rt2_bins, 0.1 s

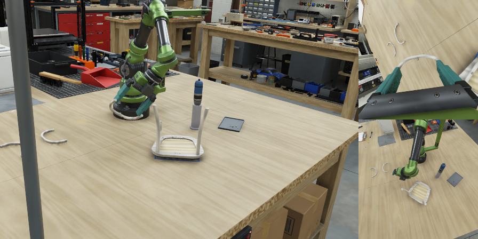R 268 -242 168, -42 -43 -80, 29 77 -57, 91. Camera 1208 -1032 596, -62 70 -36, 73 68 6

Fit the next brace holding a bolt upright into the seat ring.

0 133 145 128 122 105 126 0
